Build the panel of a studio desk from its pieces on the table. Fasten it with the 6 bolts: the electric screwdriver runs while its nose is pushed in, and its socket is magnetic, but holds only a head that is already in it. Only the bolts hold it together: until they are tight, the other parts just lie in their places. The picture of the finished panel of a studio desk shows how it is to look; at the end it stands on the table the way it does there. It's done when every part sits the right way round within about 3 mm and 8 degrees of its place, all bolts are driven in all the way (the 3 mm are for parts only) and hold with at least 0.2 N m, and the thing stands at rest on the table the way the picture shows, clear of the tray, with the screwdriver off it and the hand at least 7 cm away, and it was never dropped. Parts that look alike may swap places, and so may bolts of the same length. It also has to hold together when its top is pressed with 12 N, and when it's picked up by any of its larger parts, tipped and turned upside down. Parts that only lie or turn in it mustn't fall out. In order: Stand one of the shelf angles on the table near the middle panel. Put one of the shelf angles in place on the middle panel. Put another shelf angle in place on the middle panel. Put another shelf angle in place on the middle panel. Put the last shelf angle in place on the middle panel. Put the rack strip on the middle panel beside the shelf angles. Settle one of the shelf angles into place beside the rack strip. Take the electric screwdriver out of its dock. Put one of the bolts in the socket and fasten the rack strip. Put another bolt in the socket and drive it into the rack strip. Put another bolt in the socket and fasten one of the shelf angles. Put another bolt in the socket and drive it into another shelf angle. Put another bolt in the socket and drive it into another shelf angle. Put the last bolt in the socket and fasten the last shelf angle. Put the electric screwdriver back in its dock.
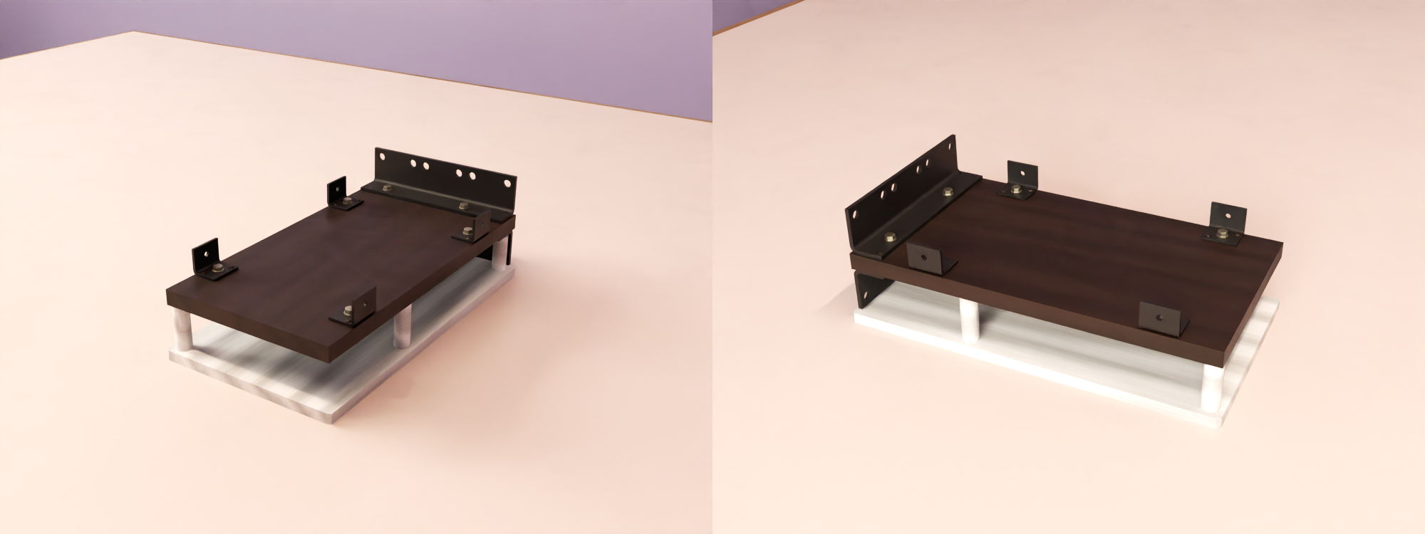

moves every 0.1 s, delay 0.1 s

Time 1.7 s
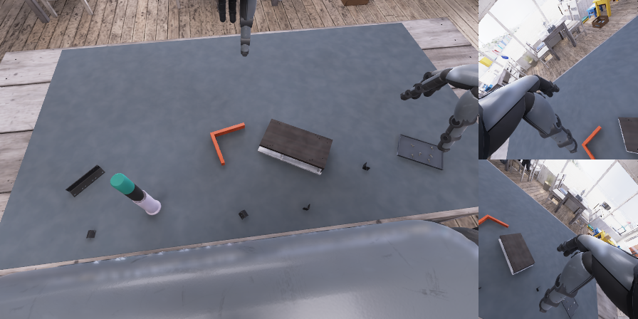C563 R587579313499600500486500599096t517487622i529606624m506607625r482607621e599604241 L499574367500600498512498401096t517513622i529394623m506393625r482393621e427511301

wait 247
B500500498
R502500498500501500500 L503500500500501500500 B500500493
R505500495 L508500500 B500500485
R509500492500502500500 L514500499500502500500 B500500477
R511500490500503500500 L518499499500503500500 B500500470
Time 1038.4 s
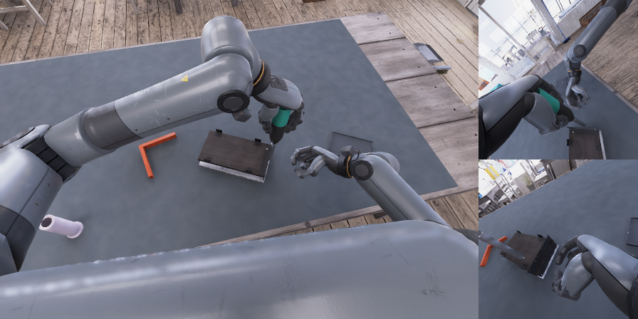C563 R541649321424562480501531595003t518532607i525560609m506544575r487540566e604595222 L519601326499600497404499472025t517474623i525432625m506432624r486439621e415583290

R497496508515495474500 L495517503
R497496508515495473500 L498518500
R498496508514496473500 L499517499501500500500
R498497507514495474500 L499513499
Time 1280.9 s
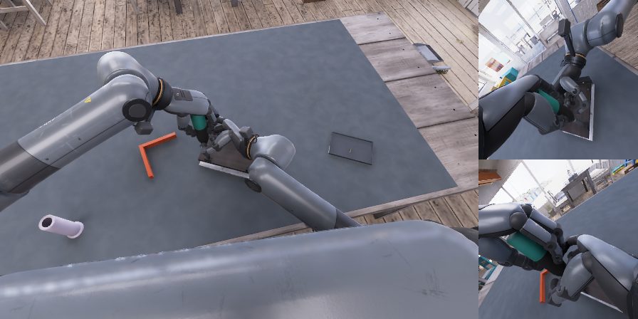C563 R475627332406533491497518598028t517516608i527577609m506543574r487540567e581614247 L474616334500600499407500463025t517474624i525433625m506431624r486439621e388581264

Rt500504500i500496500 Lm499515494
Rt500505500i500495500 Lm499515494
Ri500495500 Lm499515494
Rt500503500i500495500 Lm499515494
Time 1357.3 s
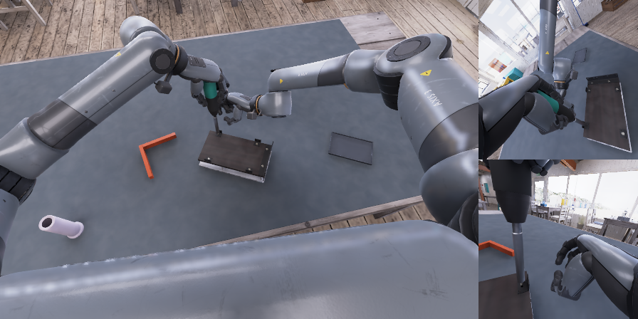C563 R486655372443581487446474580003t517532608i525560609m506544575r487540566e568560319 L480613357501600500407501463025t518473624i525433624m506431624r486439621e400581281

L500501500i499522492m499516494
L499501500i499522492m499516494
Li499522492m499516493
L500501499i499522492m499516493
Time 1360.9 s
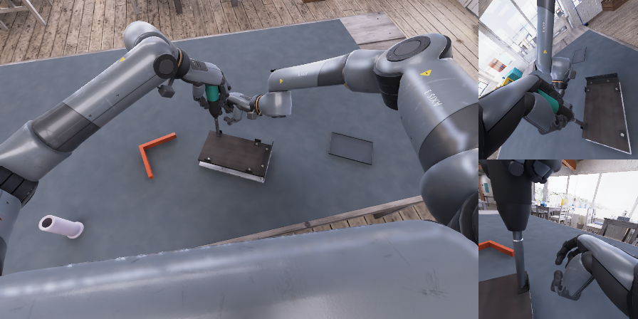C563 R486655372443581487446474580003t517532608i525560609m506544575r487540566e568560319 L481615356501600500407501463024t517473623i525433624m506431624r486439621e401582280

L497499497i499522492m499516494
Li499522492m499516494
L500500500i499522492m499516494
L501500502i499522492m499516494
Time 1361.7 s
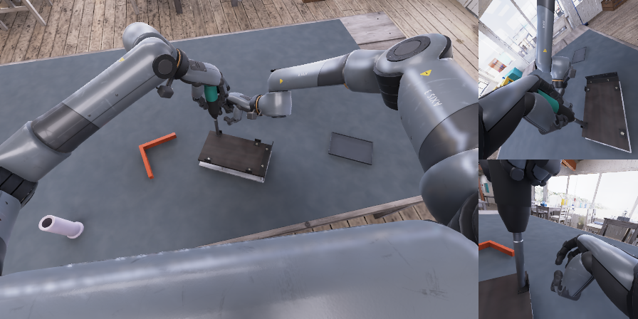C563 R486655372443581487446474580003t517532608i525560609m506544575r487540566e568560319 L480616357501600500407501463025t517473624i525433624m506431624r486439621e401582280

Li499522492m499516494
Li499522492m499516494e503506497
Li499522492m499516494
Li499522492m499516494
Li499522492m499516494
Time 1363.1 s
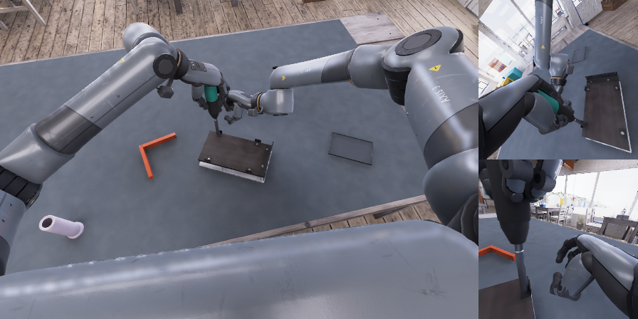C563 R486648371439577484450478583016t517524608i526569609m506544575r487540566e572554319 L480616357501600500407501463024t517473624i525433624m506431624r486439621e402584279

R506469484475509515500t500494500 Li499522492m499516494
R505469483475509516500 Li499522492m499516494
R505470482475509516500 Li499522492m499516494
R504471482476509515500 Li499522492m499516494
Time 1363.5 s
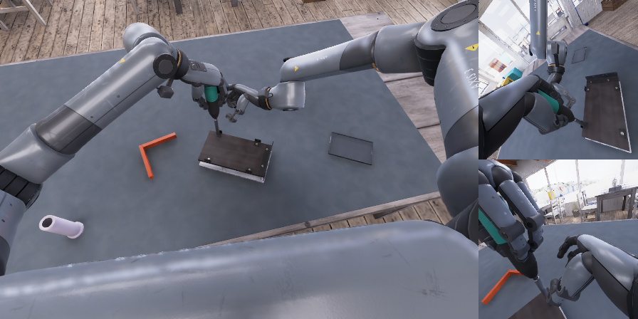C563 R488634364420553470465501594028t517516608i527577609m506544575r487540566e579545318 L480616357501600500407501463024t517473624i525433624m506431624r486439621e402584279

R496481483482506511500 Li499522492m499516494
R486494485490503506500 Li499522492m499516493
R481502489496501503500 Li499522492m499516493
R483506493 Li499522492m499516494
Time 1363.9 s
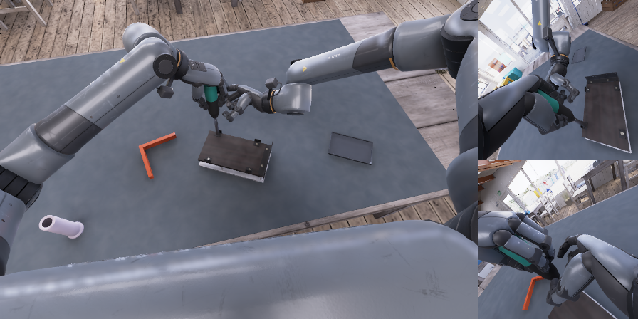C563 R485627357412534467472518594028t517516608i527577609m506544575r487540566e581545317 L480616357501600500407501463024t517473624i525433624m506431624r486439621e401584280

R490504496500500500500 Li499522492m499516494
R497501498 Li499522492m499516494
Li499522492m499516494
Li499522492m499516494
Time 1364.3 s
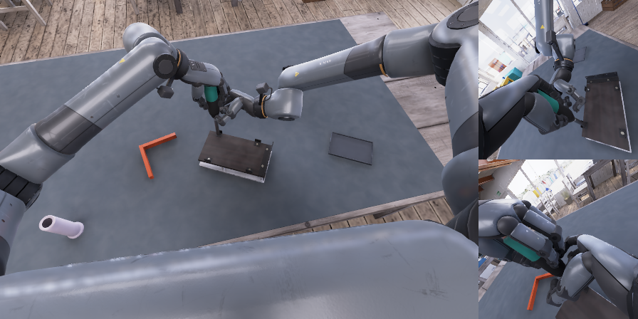C563 R481628356412533467472518594028t517516608i527577609m506544575r487540566e580547317 L480616357501600500407501463024t518473624i525433624m506431624r486439621e402584279

Rt500501500i500499500 Li499522492m499516494
Rt500505500i500495500 Li499522492m499516494
Li499522492m499516493
Rt500505500i500495500 Li499522492m499516493
Ri500495500 Li499522492m499516494
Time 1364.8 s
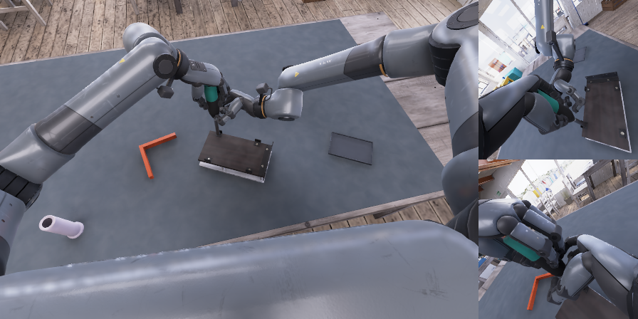C563 R481628356412533467472518594022t517520608i526573609m506544575r487540566e580547317 L480616357501600500407501463024t518473624i525433624m506431624r486439621e402584279

Ri500495500 Li499522492m499516494
Rt500502500i500495500 Lt505462483i499522492m499516494
Rt500502500i500499500 Li499522492m499516494
Rt500503499 Li499522492m499516494
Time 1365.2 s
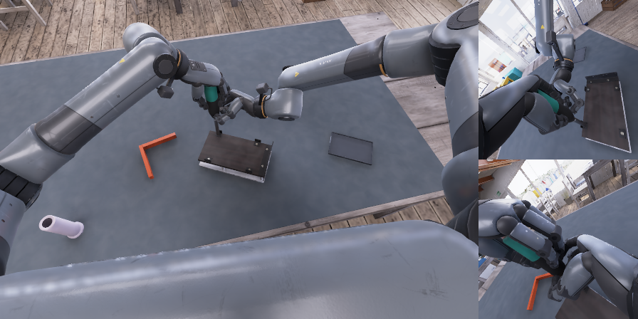C563 R481628356412533467472518594017t517523608i526568610m506544575r487540566e580547317 L480616357501600500407501463024t517473624i525433624m506431624r486439621e402584279

R500500499t500504498i499494497 Li499522492m499516494
R500501499t501513495i499484492m500500497r500500498 L500499499i499522492m499516494
Rt502521491i498477487r500500497 Li499522492m499516494
R500501500t503522491m500500497 Li499522492m499516494
Rt503523490i498477487m500500497r500500497 Li499522492m499516494
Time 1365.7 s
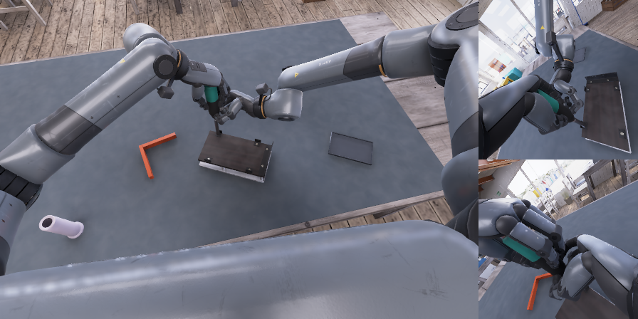C563 R481628356412533467472518594013t517525607i526566608m506544572r487540564e580547317 L480616356501600500407501463024t518473623i525433625m506431624r486439621e402584279

R501501500t504523491m500500497r500500497 Li499522492m499516494
Rm500500497 Li499522492m499516494
Rm500500497r500500497 Li499522492m499516494
Rm500500497 Li499522492m499516494
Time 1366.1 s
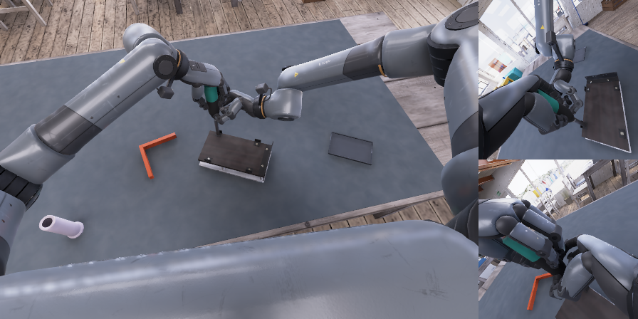C563 R481628356412533467472518594013t517525607i526566609m506544568r487540561e580547318 L480616357501600501407501463024t518473623i525433625m506431624r486439621e401584279

Rm500500497r500501497 Li499522492m499516494
Rt504523490m500500497 Li499522492m499516494
Li499522492m499516494
Rm500501498r500501499 Li499522492m499516494
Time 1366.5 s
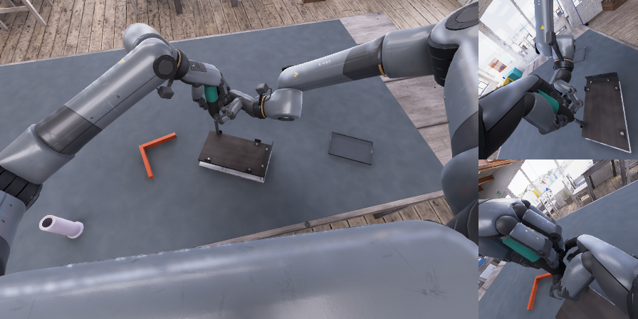C563 R481628356412533467472518594013t517525607i526566609m506544564r487541558e580547318 L480616357501600501407501463024t518473623i525433625m506431624r486439621e401584279

R501500500 L500499500i499522492m499516494
Rr500501499 L500502500i499522492m499516494
Rr500501499 L500505500i499522492m499516494
L499508500t504463484i499522492m499516494
L499508500i499522492m499516494
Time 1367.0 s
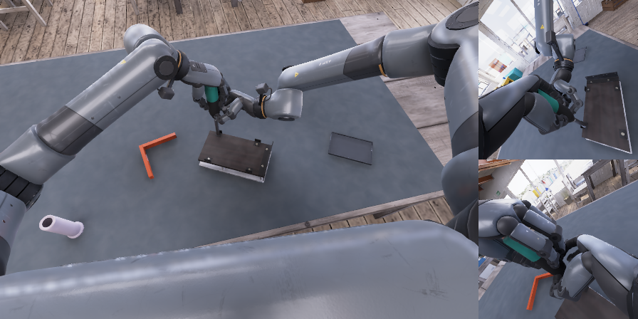C563 R481629356412533467472518594013t516526607i526566609m506545563r486543556e580547318 L480617357501600501407502463024t518473623i525433625m506431624r486439621e402585280

R499500500 Li499522492m499516494
L499508500i499522492m499516494
Li499522492m499516494
Ri498476485 Li499522492m499516494
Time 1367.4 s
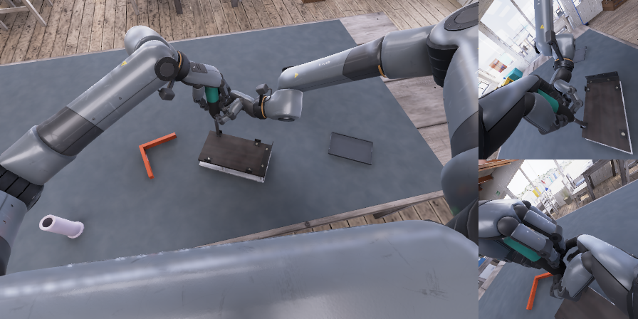C563 R481629356412533467472518594013t516526607i526566609m506545563r486543556e580547318 L480617357501600501407502463024t518473623i525433625m506431624r486439621e402585279

R499499500 L498508499i499522492m499516494
R499500500 Li499522492m499516494
L498508500i499522492m499516494
L499508500i499522492m499516494
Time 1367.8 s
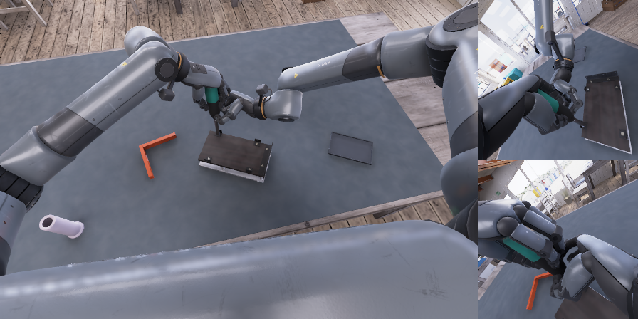C563 R481629356412533467472518594013t516526607i526566609m506545563r486543556e580548318 L480617357501600501407502463024t518473623i525433625m506431624r486439621e402585279

R500500500 L499508500i499522492m499516494
Li499522492m499516494
R499500500 L499508500i499522492m499516494
Li499522492m499516494
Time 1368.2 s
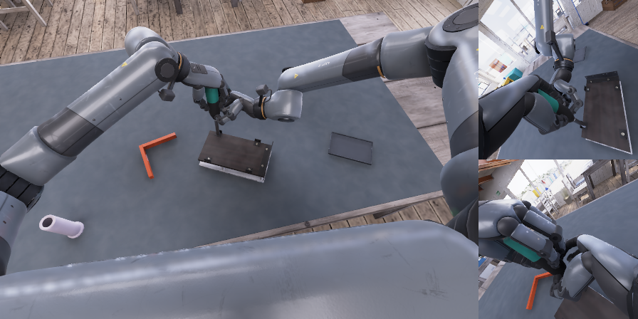C563 R481629356412533467472518594013t516526607i526566609m506545563r486543556e579548318 L480618357501600501407502463024t518473623i525433625m506431624r486439621e402585279

R499500500 L498508500i499522492m499516494
Li499522492m499516494
R499500500 L499508500i499522492m499516494
L499508500i499522492m499516494
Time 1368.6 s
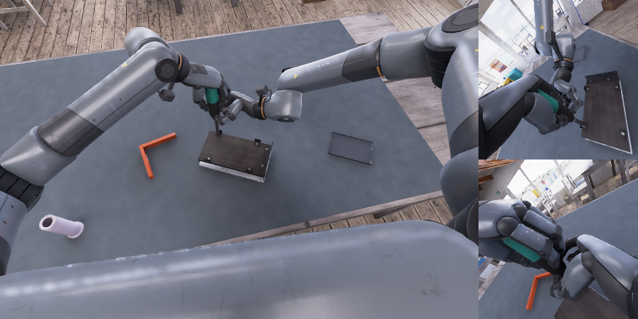C563 R481630356412533467472518594013t516526607i526566609m506545563r486543556e579548318 L480618357501600501407502463024t518473623i525433624m506431624r486439621e402585279

R500500500 Li499522492m499516494
Li499522492m499516494
R499501500 Li499522492m499516494
Li499522492m499516494
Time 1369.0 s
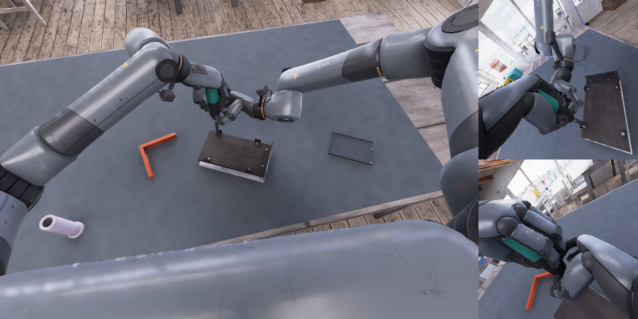C563 R481630356412533467472518594013t516526607i526566609m506545563r486543556e579548318 L480618357501600501407502463024t518473623i525433624m506431624r486439621e402585279

Li499522492m499516494
L499508500i499522492m499516494
Rt505522491 Li499522492m499516494
R500501500 L499509500i499522492m499516494
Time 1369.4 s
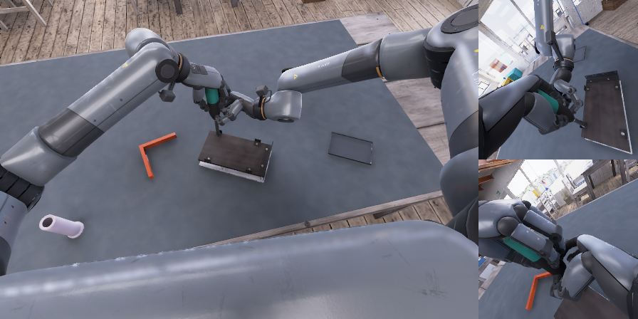C563 R481630356412533467472518594013t516526607i526566609m506545563r486543556e579548318 L480618357501600501407502463024t518473623i525433625m506431624r486439621e402585279

Li499522492m499516494
R499501500 Li499522492m499516494
Li499522492m499516494
Li499522492m499516494
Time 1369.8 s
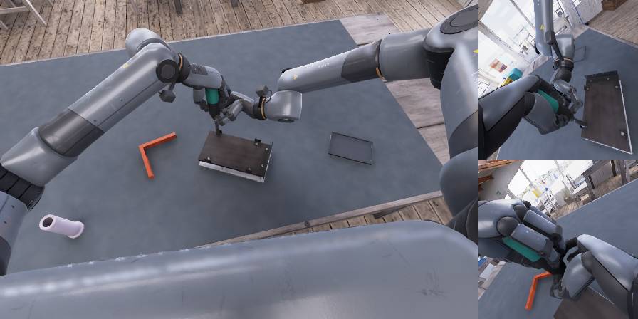C563 R481630356412533467472518594013t516526607i526566609m506545563r486543556e579548318 L480618357501600501407502463024t518473623i525433624m506431624r486439621e402585279

R499501500 Li499522492m499516494
R499502501t506522491 Li499522492m499516494
Lt503463484i499522492m499516494
Re506506497 Li499522492m499516494e503507497
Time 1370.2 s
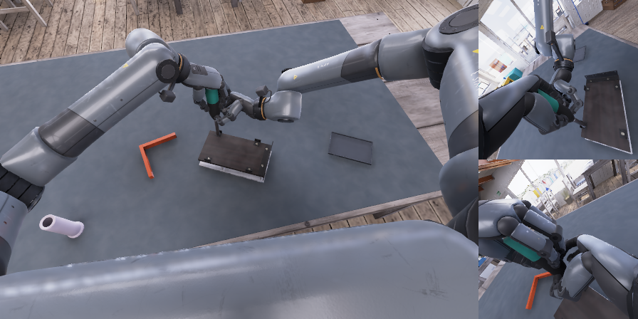C563 R481630356412533467471518594013t517526607i526566609m506545563r486543556e579549318 L480618357501600501407502463024t518473623i525433624m506431624r486439621e402585279

Li499522492m499516494
R500502500 Li499522492m499516494
Li499522492m499516494
Li499522492m499516494
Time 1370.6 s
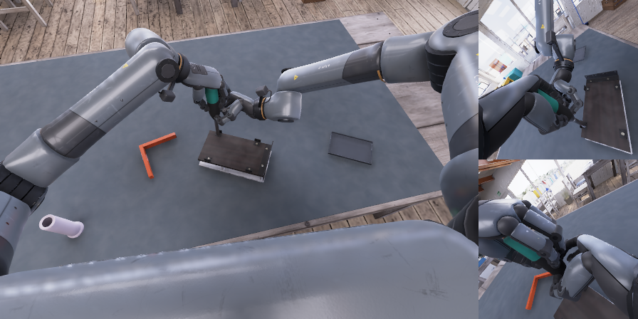C563 R481630356412533467472518594013t517526607i526566609m506545563r486543556e580550318 L480618357501600501407502463024t518473623i525433624m506431624r486439621e402586279

Li499522492m499516494
Li499522492m499516494
Li499522492m499516494
Li499522492m499516494
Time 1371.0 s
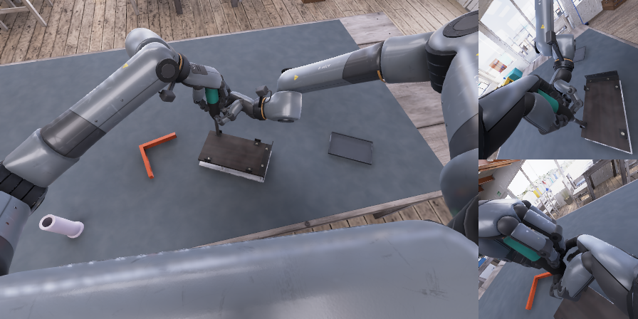C563 R481630356412533467472518594013t517526607i526566609m506545563r486543556e580550317 L480618357501600501407502463024t518473623i525433624m506431624r486439621e402586279

Li499522492m499516494
Lt503463484i499522492m499516494
Li499522492m499516494
Li499522492m499516494
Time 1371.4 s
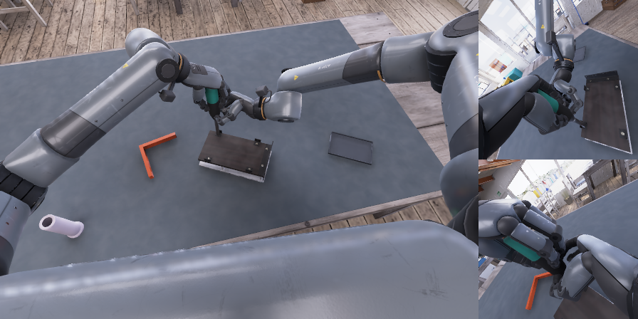C563 R481630356412533467472518594013t517526607i526566609m506545563r486543556e581550318 L480618357501600501407502463024t517473623i525433624m506431624r486439621e402586279

Li499522492m499516494
Li499522492m499516494
Li499522492m499516494
Li499522492m499516494
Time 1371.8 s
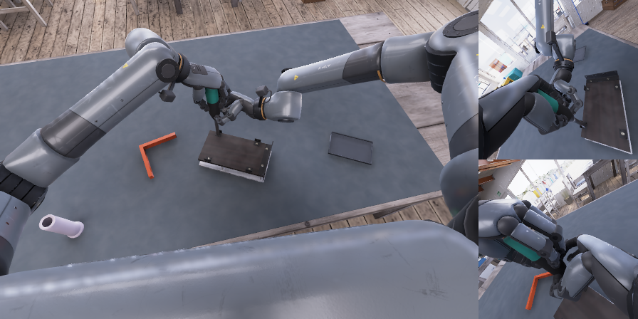C563 R481630356411533467472518594013t517526607i526566609m506545563r486543556e581550317 L480618357501600501407502463024t517473623i525433624m506431624r486439621e402586279

Li499522492m499516494
Li499522492m499516494
Li499522492m499516494
Li499522492m499516494
Li499522492m499516494
R500503500 Li499522492m499516494
Li499522492m499516494
R500502500 Li499522492m499516494
Li499522492m499516494
Li499522492m499516494
Li499522492m499516494
R499503500i498476484 Li499522492m499516494
Li499522492m499516494
R500502500i498476485 Li499522492m499516494
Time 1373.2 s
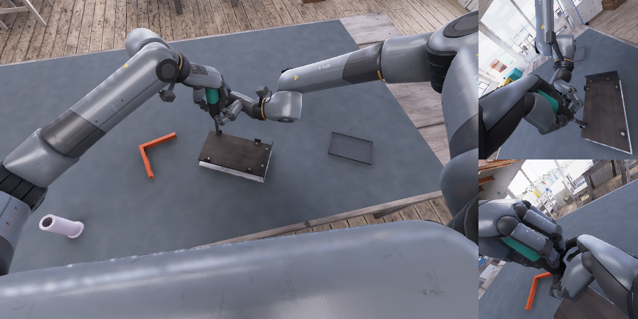C563 R481630356411533467472518594013t517526607i526566609m506545563r486543556e580550318 L480618357501600501407502463024t517473623i525433624m506431624r486439621e402586279

Rt505521492i498477486 Li499522492m499516494
Rt503511497i499488495 Li499522492m499516494
Rt500499500i500499500 Li499522492m499516494
Ri500501500 Li499522492m499516494
Rt500498500i500501500 Lt504463484i499522492m499516494
Rt500498500i500501500 Li499522492m499516494
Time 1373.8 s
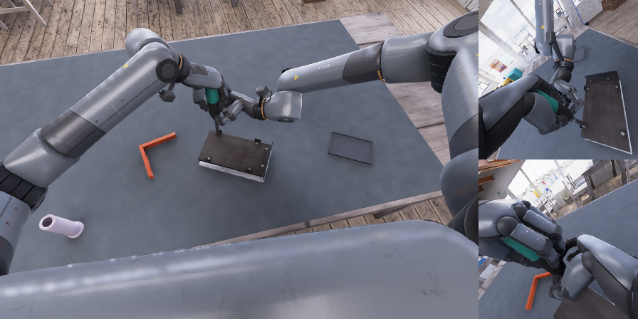C563 R481630356412533467472518594016t517524607i526568609m506545563r486543556e581550317 L480618357501600501407502463024t517473623i525433624m506431624r486439621e402586279

Rt500496500i500502500 Li499522492m499516494
Rt500491501i501509500m500499505r500499504 Li499522492m499516494
R500502501t500493500i501510499m500500506r500498506 L498507500t505463484i499522492m499517494
Ri501507499m500500506r500498508 Li499522492m499517494
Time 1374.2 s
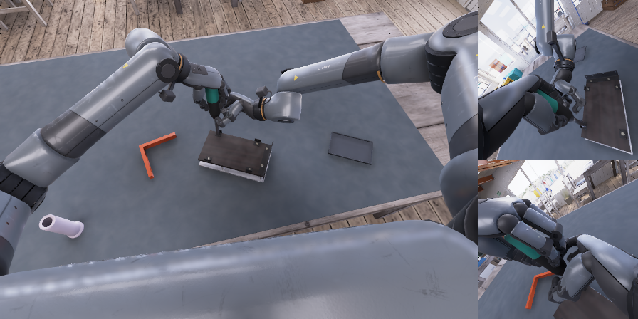C563 R481630356412533467472518594027t517516608i527576609m506544567r487541560e581550317 L480618357501600501407502463024t516472623i525433624m506430624r486439621e402586279

Ri500501500m500500506 Li499522492m499517494
R506498503m500499505r500500504 Li499522492m499517494
R516494507t501500500m500499505 Li499522492m499517494
R521497508505498498500t501506500i500494500r500500502 Li499522492m499517494
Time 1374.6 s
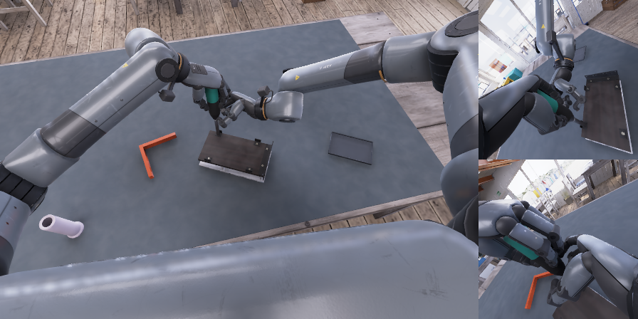C563 R485629357412533467472518594028t517516608i527577609m506544574r487540566e582548317 L480618357502600501407502463024t516472623i525433624m506430624r486439621e403586279

R518506507513495494500t500512500i499489500m500500501 Lt506463484i499522492m499517494
R512516504519492491500i499488500 Li499522492m499517494
R506523500523490490500t500508500i499488500 Li499522492m499517494
R502526498524489489500t500505500i499495500 Li499522492m499517494
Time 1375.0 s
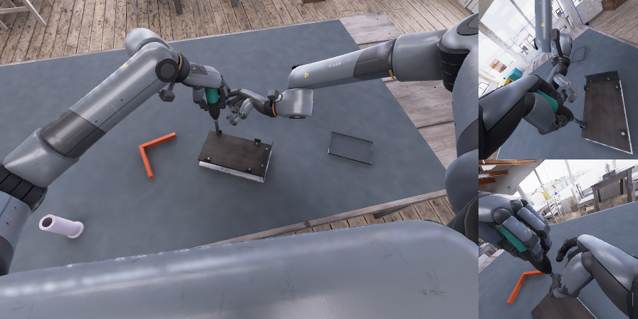C563 R490635358420552469462497593010t517527608i526564609m506544575r487540567e584550316 L480618357501600501407502463024t516472623i525433624m506430624r486439621e402586279

R501526498525489489500t500504500i499496500 Li499522492m499517494
R500527499525490489500t500499500 Li499522492m499517494
R500529498524490489500t501500498i500492497m500500499r500500498 Li499522492m499517494
R500528498518493492500t502510495i499486492m500500497r500500497 Lt507463484i499522492m499517494
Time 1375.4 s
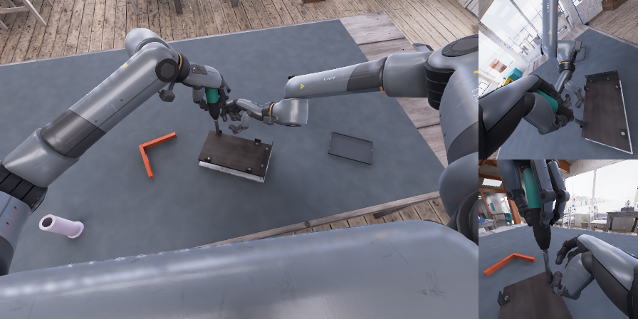C563 R491648357435574481445472579006t517529607i525559608m506544575r487540567e584559314 L480618357501600501407502463024t516472623i525433624m506430624r486439621e402586279

R500524500509497496500t503517492i499483489r500500497 Li499522492m499517494
R500517501t501512495i499492495m500500497r500500497 Li499522492m499517494
R500507501t499496503i501511506m500500503r500500502 Li499522492m499517494
Ri501510505m500500503r500500503 Li499522492m499517494
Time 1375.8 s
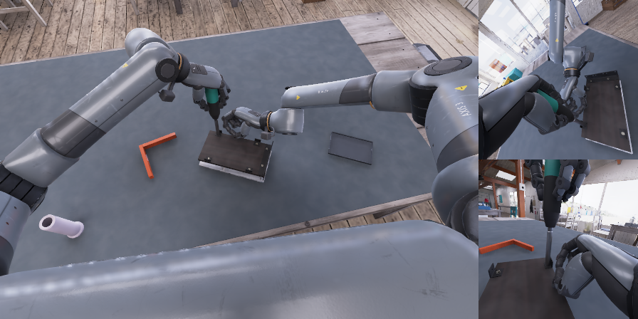C563 R491655357438577485442468575000t518538604i524551604m506544572r487540564e582565313 L480618357501600501407502463024t517473623i525433624m506430624r486439621e402586279

Rt499494504 Lt505463484i499522492m499517494
Li499522492m499517494
Li499522492m499517494
R500502501 Li499522492m499517494
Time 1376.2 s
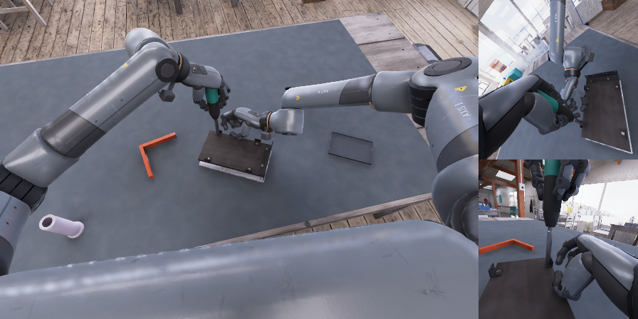C563 R491655357438577486442468575003t517532608i525560609m506544575r487540566e583565313 L480618357501600501407502463024t517473623i525433624m506430624r486439621e402586279

R500503501 Li499522492m499517494
R500504500 Li499522492m499517494
Li499522492m499517494
Rt499500500 Li499522492m499517494
